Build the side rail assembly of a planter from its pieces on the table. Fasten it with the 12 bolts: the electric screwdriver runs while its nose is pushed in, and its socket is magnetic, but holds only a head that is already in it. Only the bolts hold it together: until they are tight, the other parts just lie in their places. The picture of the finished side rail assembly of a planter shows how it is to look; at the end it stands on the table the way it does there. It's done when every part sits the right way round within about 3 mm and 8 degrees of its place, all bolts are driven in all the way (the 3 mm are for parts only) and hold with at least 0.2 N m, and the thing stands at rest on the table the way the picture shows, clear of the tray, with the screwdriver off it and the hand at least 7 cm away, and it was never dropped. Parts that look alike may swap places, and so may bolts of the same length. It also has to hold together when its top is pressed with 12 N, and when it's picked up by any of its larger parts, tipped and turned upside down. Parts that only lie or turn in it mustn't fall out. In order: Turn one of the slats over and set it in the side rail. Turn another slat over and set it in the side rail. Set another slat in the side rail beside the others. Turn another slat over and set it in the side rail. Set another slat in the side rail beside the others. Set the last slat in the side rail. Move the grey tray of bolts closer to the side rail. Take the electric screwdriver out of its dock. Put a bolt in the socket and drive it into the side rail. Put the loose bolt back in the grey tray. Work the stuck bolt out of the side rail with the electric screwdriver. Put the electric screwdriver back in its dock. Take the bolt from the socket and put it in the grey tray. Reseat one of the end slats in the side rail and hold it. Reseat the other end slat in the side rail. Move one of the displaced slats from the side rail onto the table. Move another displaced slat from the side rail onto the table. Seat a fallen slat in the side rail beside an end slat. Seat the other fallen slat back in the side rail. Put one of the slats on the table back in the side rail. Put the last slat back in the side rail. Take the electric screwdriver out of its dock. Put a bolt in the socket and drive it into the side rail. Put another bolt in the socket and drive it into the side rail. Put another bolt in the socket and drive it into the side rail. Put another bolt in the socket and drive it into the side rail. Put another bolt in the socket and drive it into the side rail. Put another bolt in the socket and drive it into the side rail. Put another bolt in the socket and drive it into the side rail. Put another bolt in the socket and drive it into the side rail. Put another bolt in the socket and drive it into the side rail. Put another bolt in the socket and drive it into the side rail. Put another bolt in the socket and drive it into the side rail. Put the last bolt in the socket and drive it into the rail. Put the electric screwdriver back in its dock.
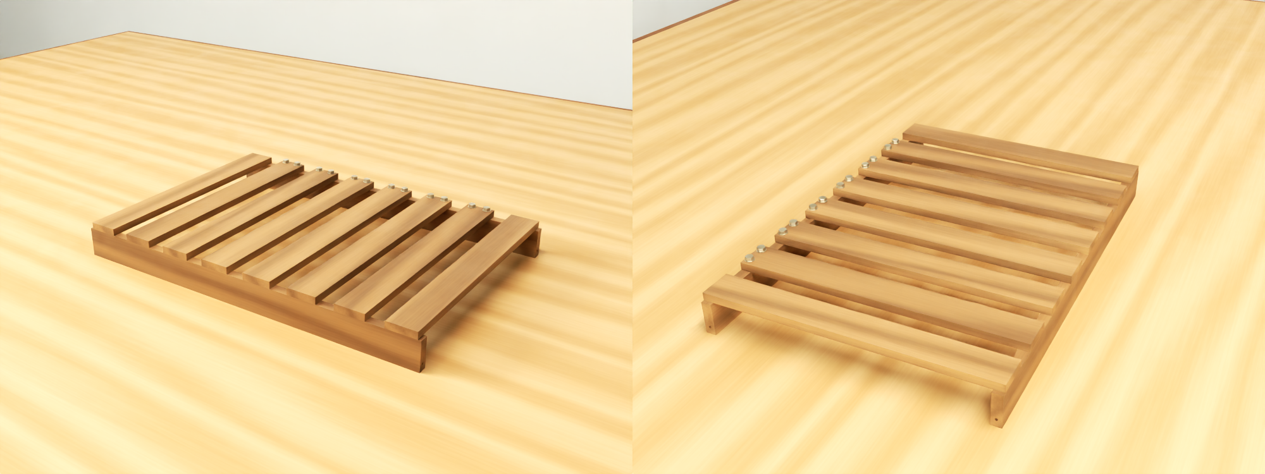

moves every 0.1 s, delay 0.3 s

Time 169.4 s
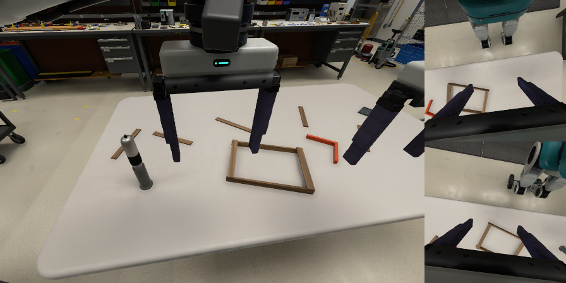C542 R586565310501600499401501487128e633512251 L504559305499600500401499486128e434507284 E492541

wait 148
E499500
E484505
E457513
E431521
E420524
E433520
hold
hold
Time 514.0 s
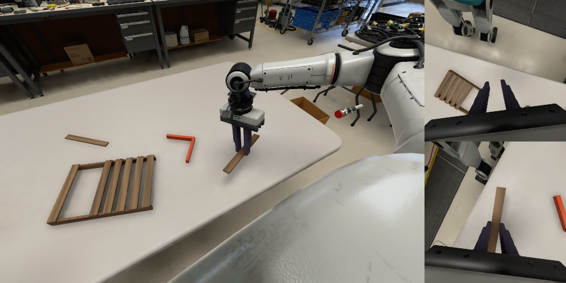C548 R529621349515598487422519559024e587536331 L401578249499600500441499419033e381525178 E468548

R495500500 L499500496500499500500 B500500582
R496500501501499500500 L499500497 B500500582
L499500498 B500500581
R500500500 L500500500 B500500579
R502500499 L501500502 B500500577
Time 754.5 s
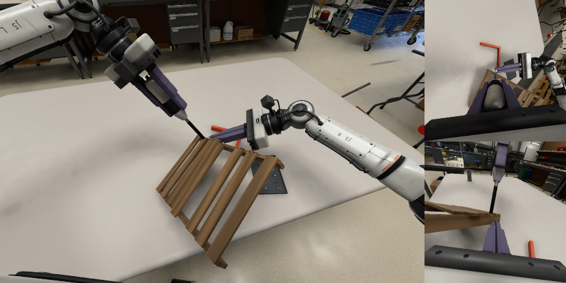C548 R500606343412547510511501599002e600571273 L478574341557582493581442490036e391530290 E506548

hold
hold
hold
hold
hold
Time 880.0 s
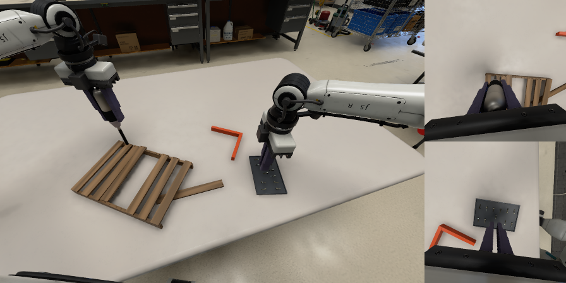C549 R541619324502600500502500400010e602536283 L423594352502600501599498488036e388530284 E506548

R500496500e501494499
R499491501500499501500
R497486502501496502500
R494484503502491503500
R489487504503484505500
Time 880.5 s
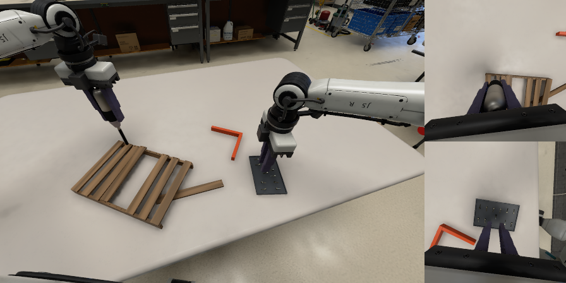C549 R541617324502600500503500400032e602535283 L423594351502600502599498489036e388530284 E506548

R485492506505478508500
R482497507506475509500
R480500508508473509500
R480501508510472509500
R481501508511472509500
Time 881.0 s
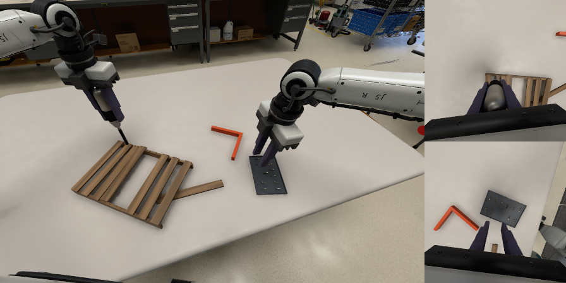C549 R536611326491599505530508405035e605534281 L423594352502600501599498488036e389530284 E506548

R481500509512472508500
R480499510513473507500
R480499509514474507500
R480499509515474507500
R480499508516474506500
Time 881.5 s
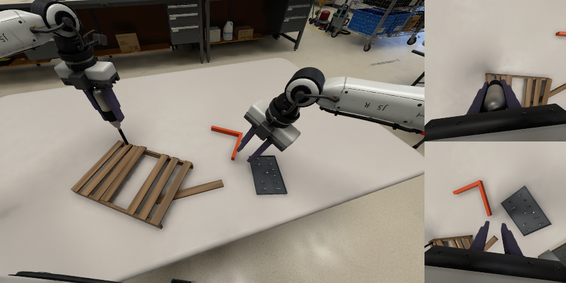C549 R526611330470594514570532436035e607539280 L423594352502600502599498488036e388530284 E506548

R479499508518475506500
R480498508519475506500
R481499508519476505500e501510498
R481499509521477504500
R481500508522478504500
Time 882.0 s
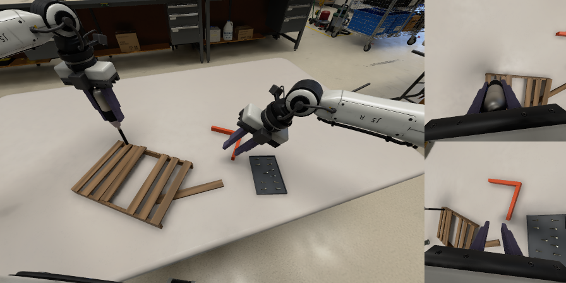C549 R515611335450584521584553489035e608546278 L423594352502600501599498488036e388530284 E506548

R481499508522479504500
R482498509523480503500
R481497509524480503500
R481497508525481503500
R481498508526483503500
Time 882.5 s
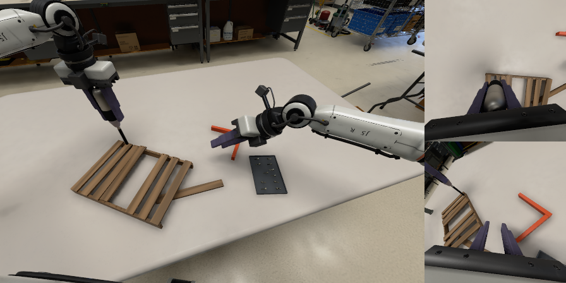C549 R505611340434570527573551545035e608553277 L423593352502600502599498488036e388530284 E506548

R482498508526484502500
R483498508525485501500
R485498507523488501500
R490499505518492501500
R493499503512495501500
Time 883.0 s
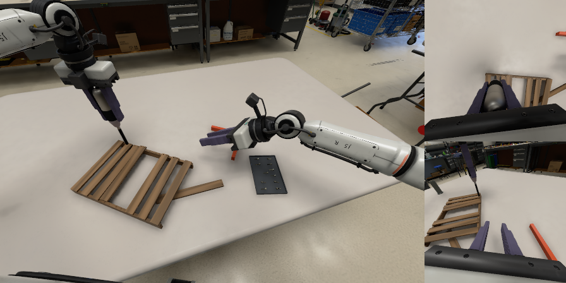C549 R495610345421552532548523585035e605563276 L423593352502600502599498488036e388530284 E506548

R496500502506497501500
R499500501502499500500
R500500500
hold
hold
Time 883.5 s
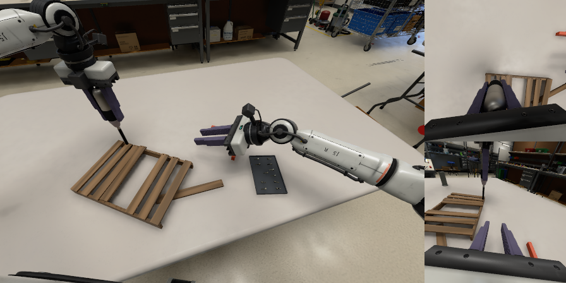C549 R490609347416543533537502593035e602571275 L423593352502600502599498489036e388530284 E506548

hold
hold
hold
L502500501
R499500500 B501500502
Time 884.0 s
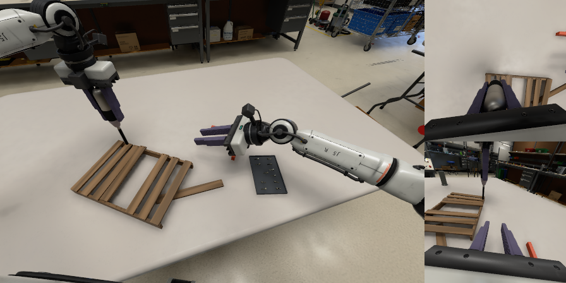C549 R490609347416543533538501593035e602571275 L423593352502600502599498488036e388530284 E506548

R497500500500499500500 L503500501502501497500 B502500505
R496500500 L503500500 B502500507
R495500499500499500500 L504501500 B503500509
R495500499 L506501499502501498500 B504500511
R495500500500499500500 L507502499501502499500 B504500513
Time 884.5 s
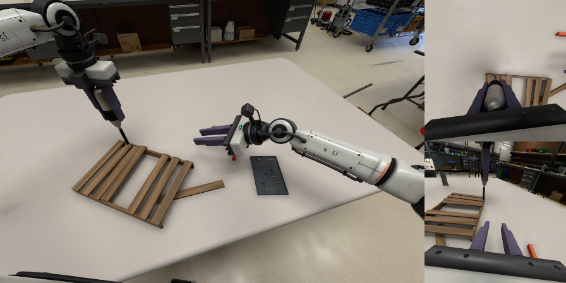C548 R489607348416543534538502593035e599569274 L422592353502600502599498487036e387528286 E506548

R496500500 L508502498500502499500 B505500514
R496500499 L510502498501502498500 B506500516
R496500500500499500500 L512501500501503498500 B506500518
R496500500 L514502500500503499500 B506500519
R497500499 L515503499500503499500 B507500520
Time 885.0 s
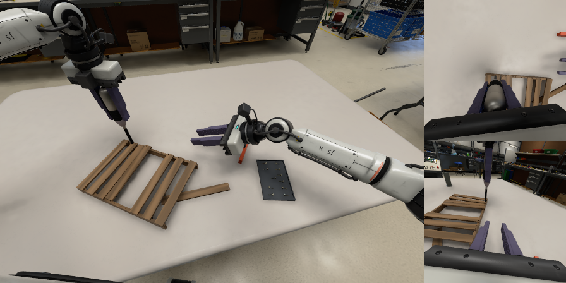C548 R486607351415543532536502593035e598569279 L426591356503600502599498485036e388527290 E506548

R497500499 L517502500501504498500 B507500521
R497500500500499500500 L518502500501504498500 B508500522
L519502500501504498500 B508501523
R499500500 L520502500500504499500 B508501523
R498500499 L520502499500504499500 B508500523
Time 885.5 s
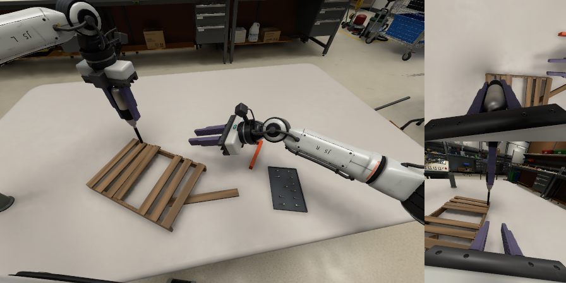C548 R481608351415543532536502593035e593571278 L433592358504600502597497477036e389529294 E506548

L522502499501505499500 B508500523
R500500500 L523502499501505498500 B508500524
L522502499501504498500 B508500523
L522501499500504498500 B508500523
R501500500 L522501499500505498500 B508500522
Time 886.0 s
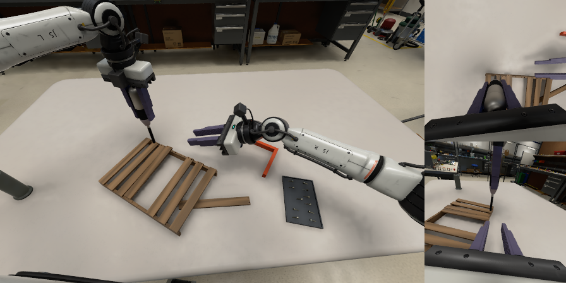C548 R481607350415543530534502594035e594570278 L445591356503600502595498470036e396527297 E506548

L521501499501505498500 B507500521
R501500500 L521501499501504498500 B507500520
R502500500 L521501499501504497500 B507500519
R503500500 L520501499501504497500 B506500518
R503500500500501500500 L520501499501504497500 B505500516
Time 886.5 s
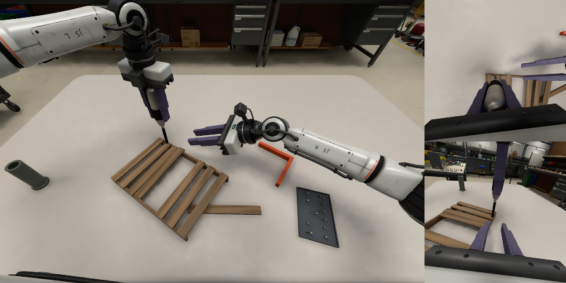C549 R482608348415543530534502594035e594570276 L457592354503600501592498462036e404527300 E506548

R503500500 L519500499502504497500 B505500514
R503500501500501500500 L518500500501503496500 B505500512
R503500501 L517500501501503495500 B504500511
R504500500500501500500 L516500501501503496500 B503500509
R504500500 L515500501 B502500506
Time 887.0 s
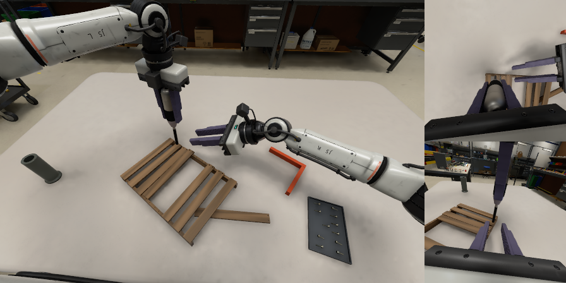C549 R485611351416543532536502593035e596574278 L468596356501600501589499454036e412531306 E506548

R505500501500501500500 L512500501501502495500 B502500504
R505500501 L510500501 B501500503
R504500500500501500500 L509500502501501495500
R503500500 L508500502
R504500501 L507500501501501495500
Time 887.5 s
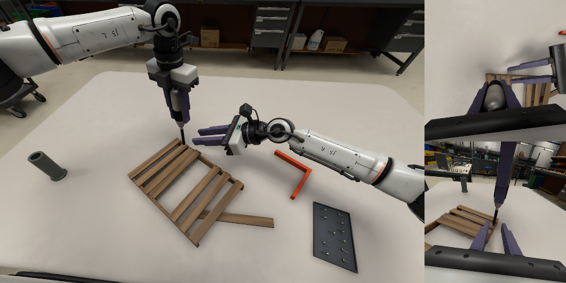C548 R486607348416543533537502593035e597569275 L474591353501600501587499451036e416526304 E506548

hold
hold
hold
hold
hold
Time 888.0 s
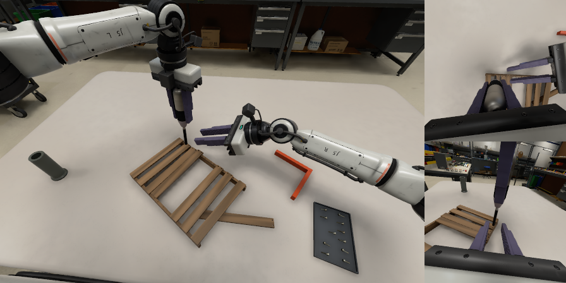C548 R488607348416543534538502592035e598569274 L476591353501600501586499450036e418526304 E506548

hold
hold
L500499500500500499500
hold
hold
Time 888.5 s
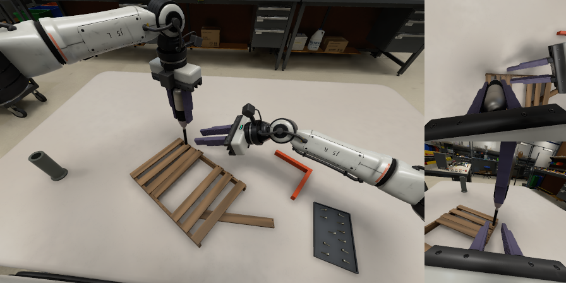C548 R488607348416543534538502592035e598569274 L476591353501600501586499450036e418526304 E506548

hold
L500499500500500499500
hold
hold
hold
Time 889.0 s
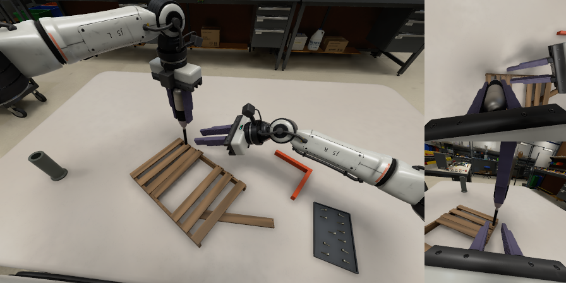C548 R488607348416543534538502592035e598569274 L476591353501600500586499450036e418526304 E506548

hold
hold
hold
hold
hold
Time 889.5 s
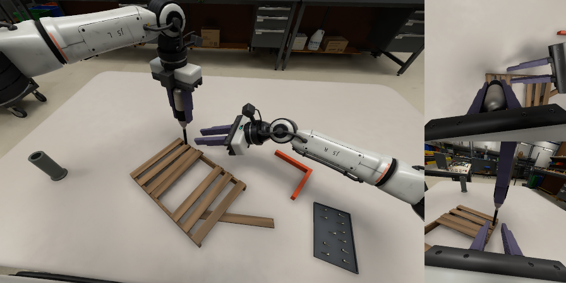C548 R488607348416543534538502592035e598569274 L476591353501600500586499449036e418526304 E506548

hold
hold
hold
hold
hold
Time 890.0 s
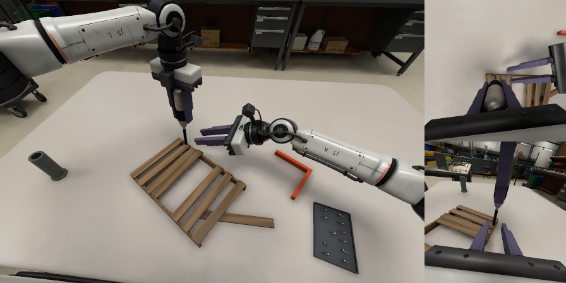C548 R488607348416543534538502592035e598569274 L476591353501600500586499449036e418526304 E506548

hold
hold
hold
hold
hold
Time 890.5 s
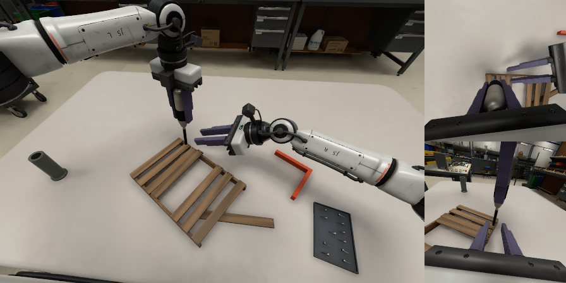C548 R488607348416543534538502592035e598569274 L476591353501600500586499450036e418526304 E506548

hold
hold
hold
hold
hold
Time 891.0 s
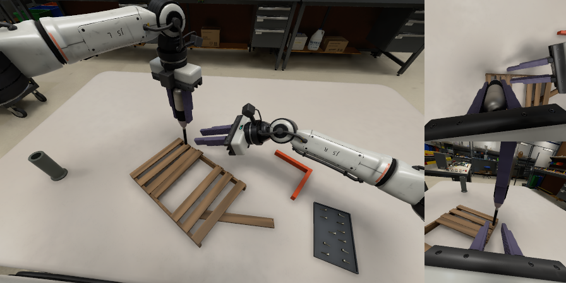C548 R488607348416543534538502592035e598569274 L476591353501600500586499449036e418526304 E506548

hold
hold
hold
hold
hold
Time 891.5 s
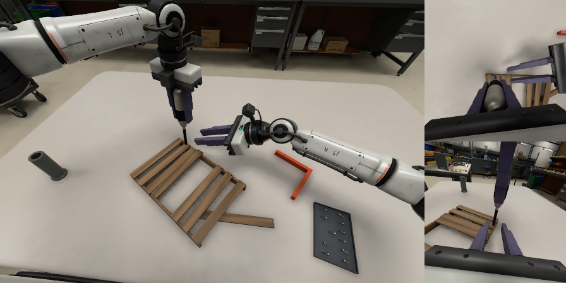C548 R488607348416543534538502592035e598569274 L476591353501600500586499449036e418526304 E506548

hold
hold
hold
hold
hold
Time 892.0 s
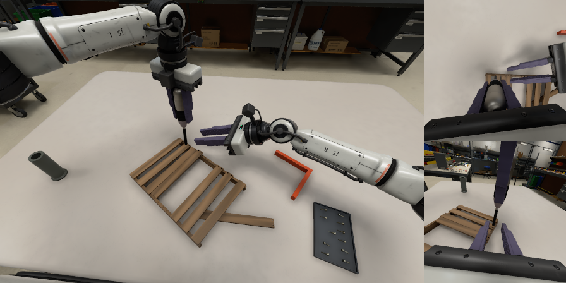C548 R488607348416543534538502592035e598569274 L476591353501600500586499449036e418526304 E506548

hold
hold
hold
hold
hold
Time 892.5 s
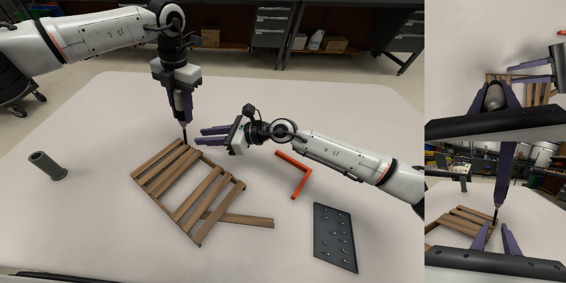C548 R488607348416543534538502592035e598569274 L476591353501600500586499449036e418526304 E506548

hold
hold
hold
hold
hold
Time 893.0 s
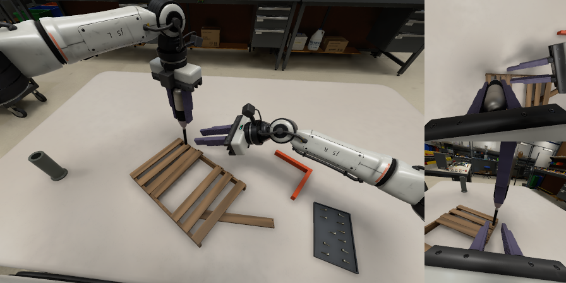C548 R488607348416543534538502592035e598569274 L476591353501600500586499449036e418526304 E506548

hold
hold
hold
hold
hold
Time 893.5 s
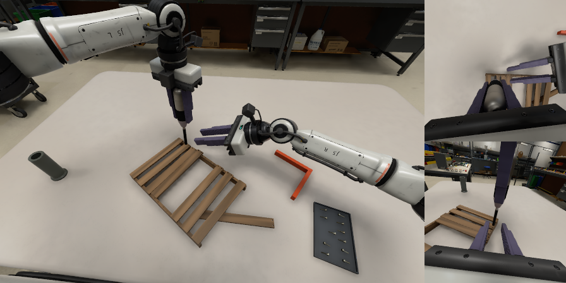C548 R488607348416543534538502592035e598569274 L476591353501600500586499449036e418526304 E506548

hold
hold
hold
hold
hold
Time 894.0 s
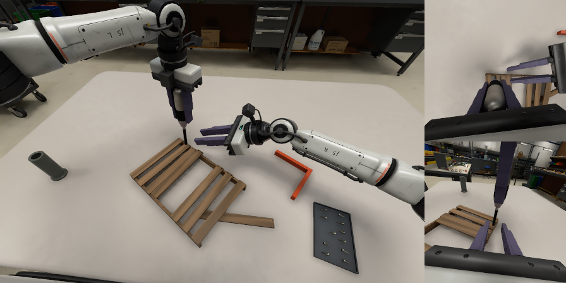C548 R488607348416543534538502592035e598569274 L476591353501600500586499449036e419526304 E506548

hold
hold
hold
hold
hold
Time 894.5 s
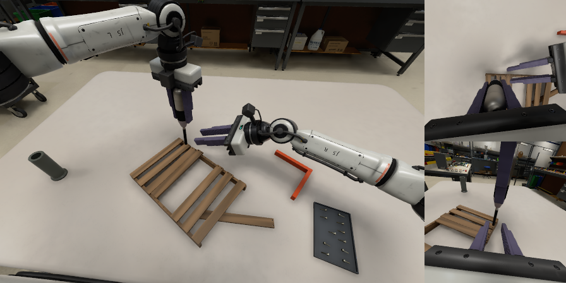C548 R488607348416543534538502592035e598569274 L476591353501600500586499450036e418526304 E506548

hold
hold
hold
hold
hold
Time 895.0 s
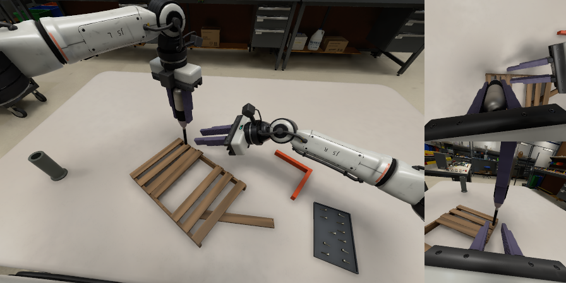C548 R488607348416543534538502592035e598569274 L476591353501600500586499449036e419526304 E506548

hold
hold
hold
hold
hold
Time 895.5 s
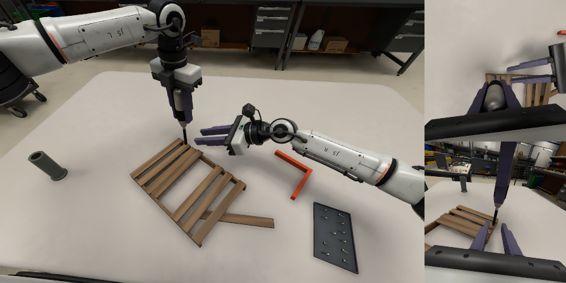C548 R488607348416543534538502592035e598569274 L476591353501600500586499449036e418526304 E506548

hold
hold
hold
hold
hold
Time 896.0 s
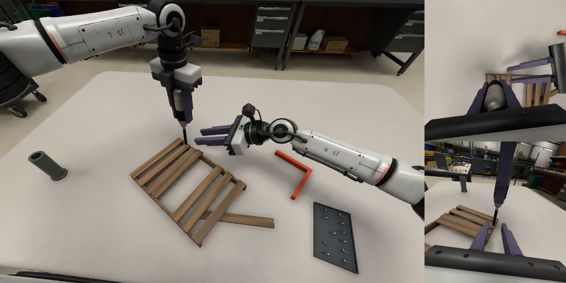C548 R488607348416543534538502592035e598569274 L476591353501600500586499449036e418526304 E506548

hold
hold
hold
hold
hold
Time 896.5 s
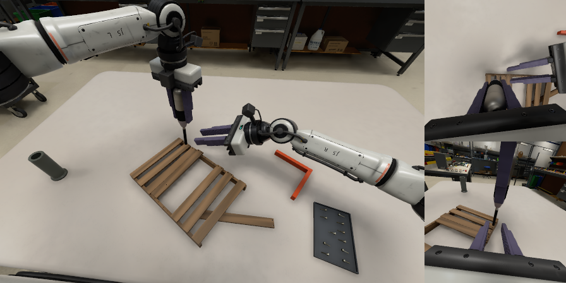C548 R488607348416543534538502592035e598569274 L476591353501600500586499450036e418526304 E506548

hold
hold
hold
hold
hold
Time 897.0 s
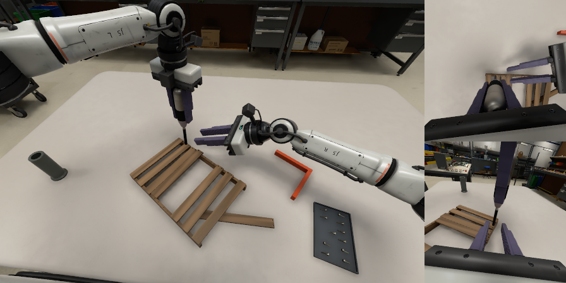C548 R488607348416543534538502592035e598569274 L476591353501600500586499449036e419526304 E506548

hold
hold
hold
hold
hold
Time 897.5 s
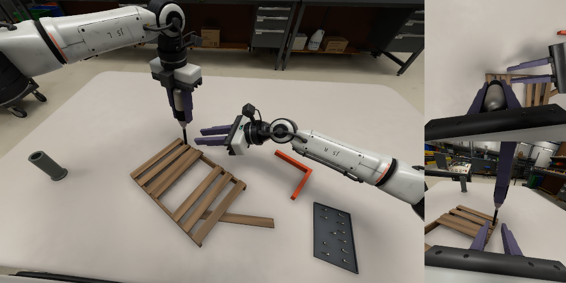C548 R488607348416543534538502592035e598569274 L476591353501600500586499449036e418526304 E506548

hold
hold
hold
hold
hold
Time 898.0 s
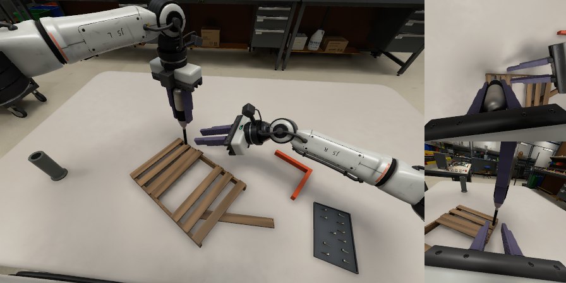C548 R488607348416543534538502592035e598569274 L476591353501600500586499450036e419526304 E506548

hold
hold
hold
hold
hold
